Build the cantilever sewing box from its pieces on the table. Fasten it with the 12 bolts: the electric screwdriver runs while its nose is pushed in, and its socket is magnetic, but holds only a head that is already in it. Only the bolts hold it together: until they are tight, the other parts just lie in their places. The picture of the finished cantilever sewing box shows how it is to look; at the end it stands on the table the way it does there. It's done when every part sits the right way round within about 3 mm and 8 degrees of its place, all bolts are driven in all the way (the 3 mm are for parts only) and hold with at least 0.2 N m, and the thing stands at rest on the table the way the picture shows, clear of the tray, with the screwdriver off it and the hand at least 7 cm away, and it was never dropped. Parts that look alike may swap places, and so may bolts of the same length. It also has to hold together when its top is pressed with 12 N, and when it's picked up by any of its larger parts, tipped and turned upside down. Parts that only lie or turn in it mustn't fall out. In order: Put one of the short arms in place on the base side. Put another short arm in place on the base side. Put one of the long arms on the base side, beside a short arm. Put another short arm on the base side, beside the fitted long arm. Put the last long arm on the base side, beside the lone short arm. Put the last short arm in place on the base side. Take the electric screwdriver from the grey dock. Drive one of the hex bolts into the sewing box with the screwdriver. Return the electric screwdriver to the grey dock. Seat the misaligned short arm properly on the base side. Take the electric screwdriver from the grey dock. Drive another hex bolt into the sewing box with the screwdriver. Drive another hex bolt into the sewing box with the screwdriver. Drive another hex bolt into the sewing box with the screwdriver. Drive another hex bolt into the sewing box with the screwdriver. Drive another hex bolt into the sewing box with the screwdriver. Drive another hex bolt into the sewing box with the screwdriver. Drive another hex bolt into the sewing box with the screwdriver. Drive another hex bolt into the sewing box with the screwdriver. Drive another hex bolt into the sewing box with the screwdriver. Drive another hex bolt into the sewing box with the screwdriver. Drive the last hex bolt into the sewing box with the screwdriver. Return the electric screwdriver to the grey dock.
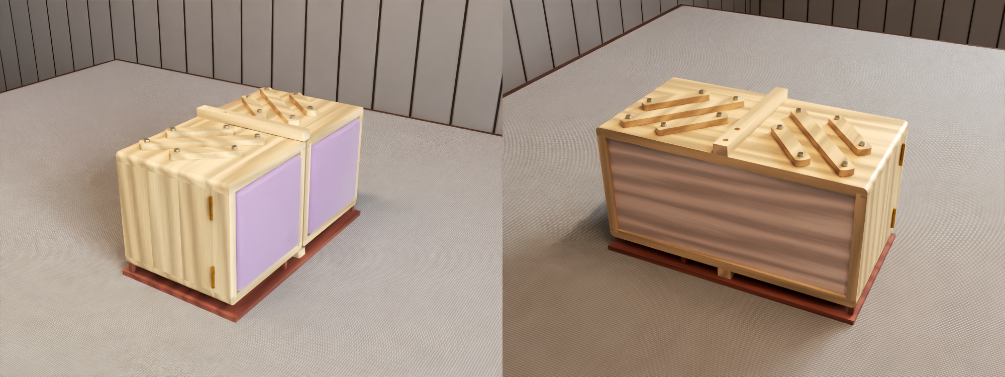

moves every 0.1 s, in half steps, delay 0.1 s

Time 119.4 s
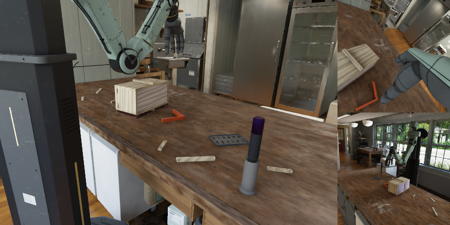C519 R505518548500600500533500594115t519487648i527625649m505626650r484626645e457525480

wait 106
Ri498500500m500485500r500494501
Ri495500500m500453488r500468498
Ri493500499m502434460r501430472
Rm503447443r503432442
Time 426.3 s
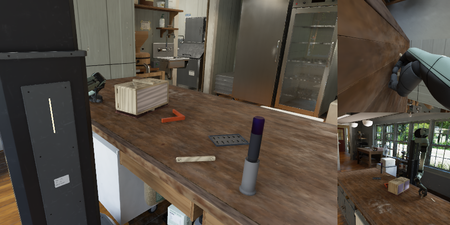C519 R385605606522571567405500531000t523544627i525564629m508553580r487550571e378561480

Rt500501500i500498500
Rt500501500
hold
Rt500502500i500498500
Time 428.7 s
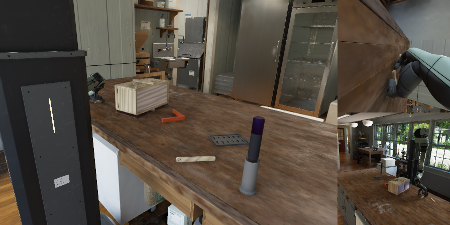C519 R385605604522571567405501531024t522526629i522587631m508552590r487548580e378561478

R494480487t500504499i500496499m500500498r500500498
R495468492499504502500t501509498i501491497m500499496r500500496
R501458503496510502500t501514496i502486495
R502464508494518501500t502517495i503484494m500500496r500500496
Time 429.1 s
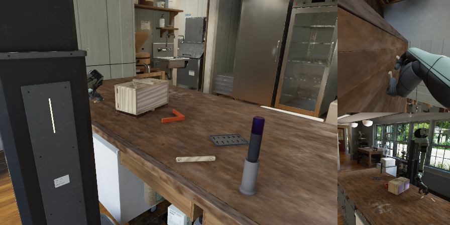C519 R384599602523571566406500533015t523532627i523581629m508552587r487548577e377562475

R499482506492526502500t501514496i502488496m500500496r500500497
R494496501490532505500i501493499m500500496r500500497
R496498502491534506500t498487505i497512506m500501506r500500505
R497498501491534506500i497513506m500501507
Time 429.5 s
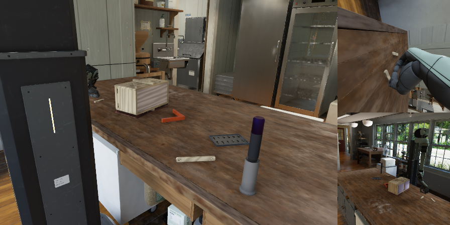C519 R384596602534576555415500552000t524548623i525567625m508552582r487548574e376562476

R497498501491534506500
R496498502491534506500
R496498502494534506500
R496498502495532508500
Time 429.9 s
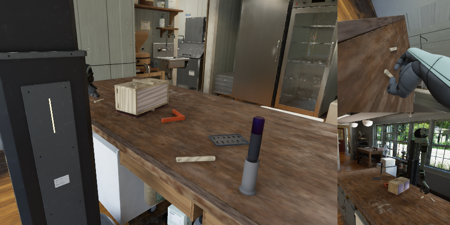C519 R384596602543581540431501573014t522533629i523580630m508553590r487548580e374562476

R496498502495532508500
R499498502495534508500
R499498502495534508500
R499498502494534510500
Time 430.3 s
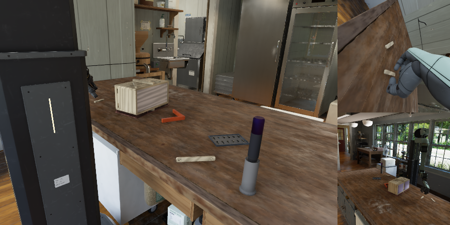C519 R384596602545585525452500588015t522532629i523580630m508553590r487548580e373561479

R499498502495534511500
R499500502496532510500
R502500501496532510500
R501500503498534511500
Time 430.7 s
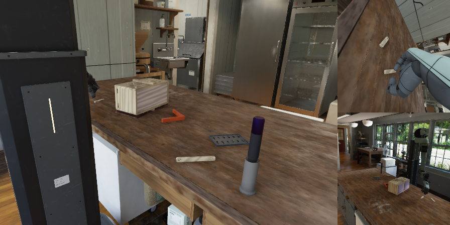C519 R384596602543590510476500597015t522532629i523580630m508553590r487548580e371560483

R499500502498534511500
R500500500499532509500
R502498501501532510500
R502498501501534510500
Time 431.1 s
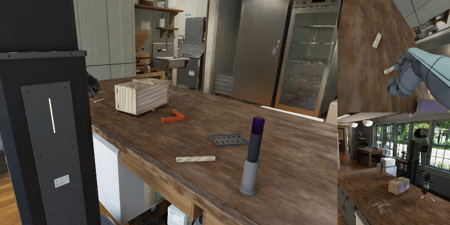C519 R384596602537593500502500600015t522532629i523580630m508553590r487548580e370559487

R500500500501534510500
R500500500501534510500
R502498501503532511500
R501498498504532509500
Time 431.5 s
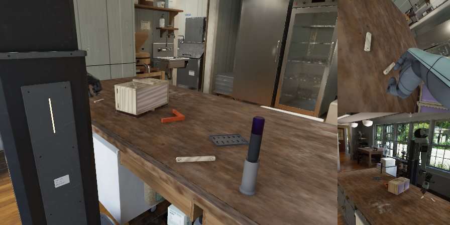C519 R384596601528596492528500596015t522532629i523580630m508553590r487548580e369558491

R501498498504534509500
R501498498504534509500
R503500499504532509500
R503500499506532509500
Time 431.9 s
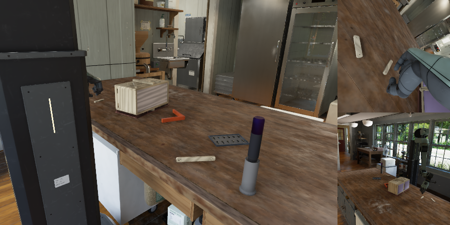C519 R384596601518598490552500585015t522532629i523580630m508553590r487548580e368556494

R501500498506534509500
R502500497506534509500
R501498498507534507500
R501498498508534505500
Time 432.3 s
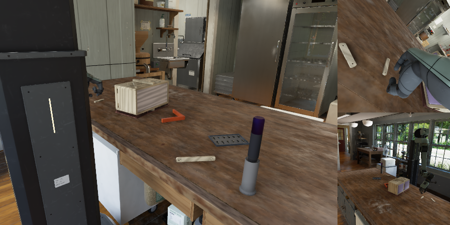C519 R384596600508599492572500569015t522532629i523580630m508553590r487548580e368555497

R502500497508532505500
R500500496507532507500
R499500497508532505500
R499500497510534504500
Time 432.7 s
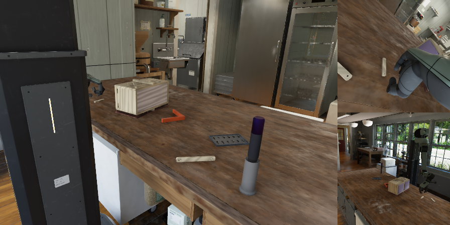C519 R384595600502600498588499548015t522532629i523580630m508553590r487548580e367554499

R499500497510534504500
R500500496510532504500
R500500496510532504500
R499500497511534502500
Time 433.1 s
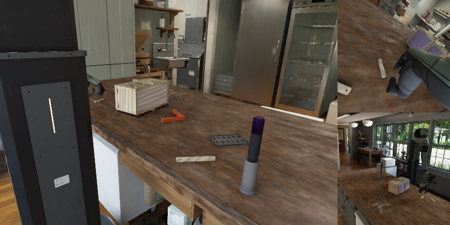C519 R384596600500600506597499524015t522532629i523580630m508553590r487548580e366554501

R498500496509534501500
R497500498509532501500
R498500496510532499500
R499502494510534499500
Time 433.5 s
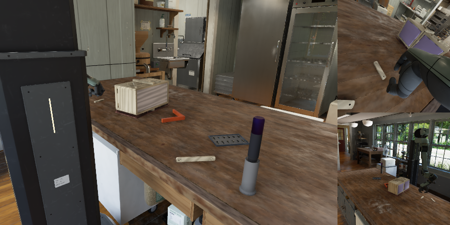C519 R383596599501599514600499498015t522532629i523580630m508553590r487548580e365552503

R499500497510534499500
R497500498510532499500
R498500496508530498500
R498500496507526497500
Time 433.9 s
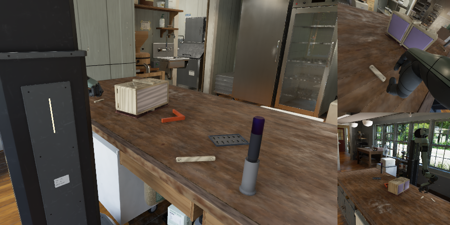C519 R383596599507598521596499473015t522532629i523580630m508553590r487548580e363550506

R498500499506518499500
R500500500503510499500
hold
hold
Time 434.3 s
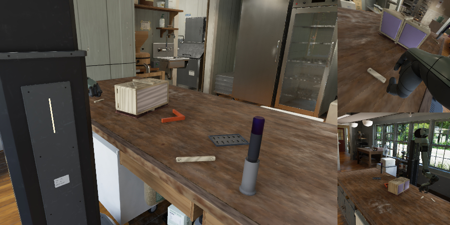C519 R383596598511597524592499461015t522532629i523580630m508553590r487548580e362549509

hold
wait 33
R501502503
R503504511500504500500
R504508524500510500500
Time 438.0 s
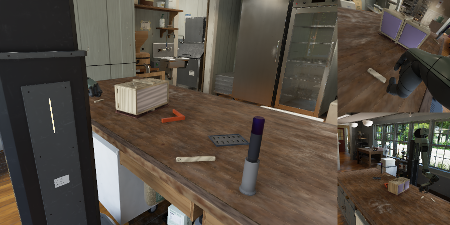C519 R383596599511597523592499461015t522532629i523580630m508553590r487548580e362549509

R507514538500514500500
R510520544500516500500
R510520544500516500500
R510528537500512500500
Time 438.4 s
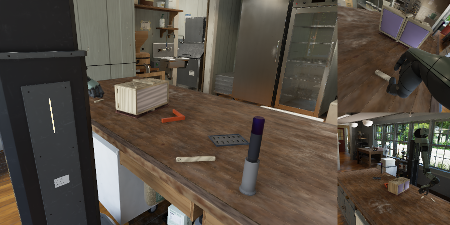C519 R385600607514597522587499451015t522532629i523580630m508553590r487548580e362541520

R509536527502508501500
R504530512
R501516503
R500508500
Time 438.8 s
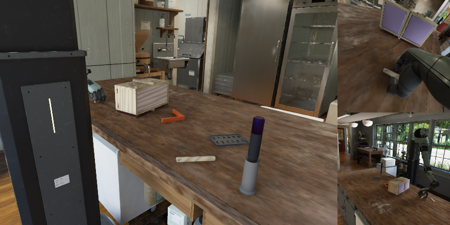C519 R387607612515597521585499447015t522532629i523580630m508553590r487548580e362532530

R500506500
hold
R501504498
hold
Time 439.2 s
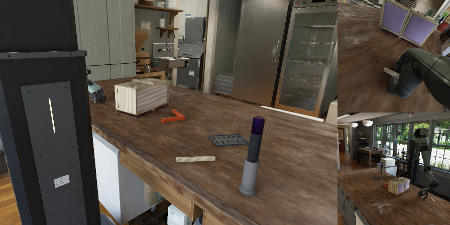C519 R387607612514597522585500447014t522533628i523580630m508553590r487548580e362532530

hold
hold
Rt501500501
hold
Ri500501501
hold
Rt500500501
hold
hold
hold
Rt500499501
R501504498
hold
hold
Ri499501500
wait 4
Rt500503500i500497500
Rt500505500i501495500
hold
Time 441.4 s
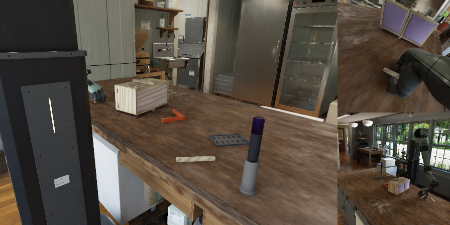C519 R387607612514596522585500447014t522533629i523580630m508553590r487548580e362532530

Ri501495500
Ri500495500
Ri500495500
Rt499502500i500495500
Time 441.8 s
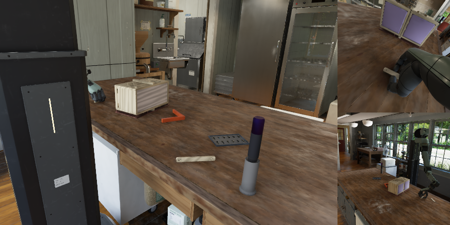C519 R387607612514597522585500447007t523537628i524573630m508553590r487548580e362532530

Rt500503500i501495500
Ri500498500
Rt500499500i500499499
Rt500502499i500497498m500500497r500500497
Rm500499496r500500496
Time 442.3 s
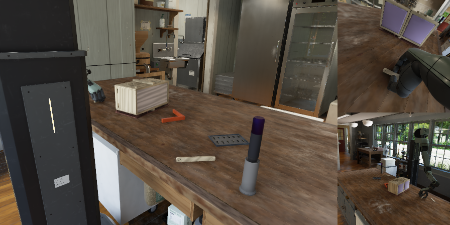C519 R387607612514597522585500447003t523538628i524569630m508553590r487548580e362532530

Rt500504499i501496498
Rm500500496r500500497
R500500500m500500496r500500497
R498498499m500500496r500500497
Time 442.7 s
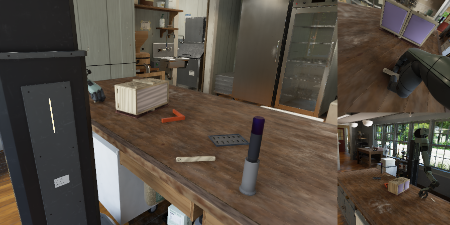C519 R387607612514597522585500447003t523539628i525569630m508552584r487549575e362532530

R498490499t500504499i500496498m500500496r500501497
R499480497m500500496r500501497
R501478498m500500496r500501497
R501480498i501495499m500501497r500501497
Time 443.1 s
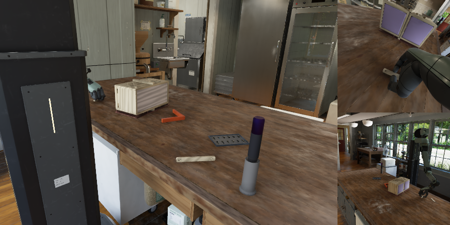C519 R387604612514597522585500447002t522539628i524569630m508552579r487549571e362533529

R502486501m500501498
Ri501495498m500501498r500501498
R500498500m500501499r500502499
hold
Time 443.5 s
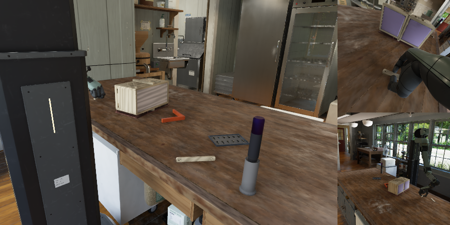C519 R387602612514597522585500447003t522539628i525568631m508553576r487551568e362534528

hold
hold
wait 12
Rt501504499
hold
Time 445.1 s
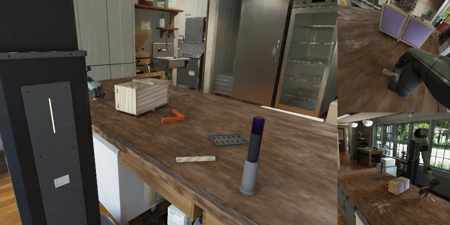C519 R387602612514597522585499447003t522539628i525568631m508554576r487552568e362534528

R502498501
R509488501
R516474501500496500500
R531456500500494500500
